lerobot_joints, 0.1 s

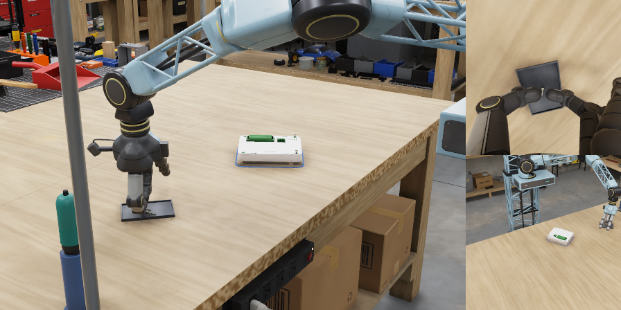R joints -67 75 -57 78 60 59 57, 723 439 19, 6 -10 -99, 57 -81 12, 7, tips 0 -16 158, 30 125 157, 0 15 160, -30 125 157. Torso joints 508. Camera -187 1253 602, 59 -72 -36, -78 -63 -1
{"j1.pos": -66.5, "j2.pos": 75.2, "j3.pos": -56.7, "j4.pos": 78.0, "j5.pos": 59.8, "j6.pos": 58.8, "j7.pos": 57.0, "grip.pos": 5, "thumb_x.pos": 0.0, "thumb_y.pos": -16.2, "thumb_z.pos": 157.6, "index_x.pos": 30.3, "index_y.pos": 124.9, "index_z.pos": 156.5, "middle_x.pos": 0.0, "middle_y.pos": 14.5, "middle_z.pos": 159.8, "ring_x.pos": -30.3, "ring_y.pos": 124.8, "ring_z.pos": 156.7, "t1.pos": 508.4}

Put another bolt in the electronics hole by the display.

{"j1.pos": -66.3, "j2.pos": 75.5, "j3.pos": -56.5, "j4.pos": 77.6, "j5.pos": 59.9, "j6.pos": 58.6, "j7.pos": 57.2, "grip.pos": 5, "thumb_x.pos": 0.0, "thumb_y.pos": -16.0, "thumb_z.pos": 157.6, "index_x.pos": 30.3, "index_y.pos": 124.9, "index_z.pos": 156.5, "middle_x.pos": 0.0, "middle_y.pos": 14.2, "middle_z.pos": 159.7, "ring_x.pos": -30.3, "ring_y.pos": 124.8, "ring_z.pos": 156.7, "t1.pos": 508.4}
